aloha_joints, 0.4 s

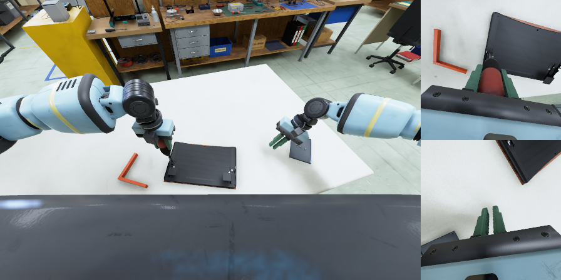R joints 105 54 -112 89 117 -58 50, 475 -277 845, -12 43 -89, 49 81 32, 10. L joints 102 43 -91 116 82 -87 67, 421 170 929, -2 0 -100, -11 -99 1, 36. Torso joints 460. Base. Head 0 56. Camera 152 0 1364, 56 0 -83, 0 -100 0
[1.772, 0.745, -1.588, 2.019, 1.440, -1.517, 1.170, 0.33, 1.826, 0.945, -1.948, 1.554, 2.039, -1.013, 0.865, 0.09, 0.460, 0.000, 0.000, 0.000, -0.002, 0.978]

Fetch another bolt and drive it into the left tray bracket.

[1.780, 0.746, -1.583, 2.024, 1.445, -1.523, 1.172, 0.00, 1.885, 0.925, -2.000, 1.398, 1.848, -1.121, 0.531, 0.09, 0.458, 0.000, 0.000, 0.000, -0.001, 0.978]
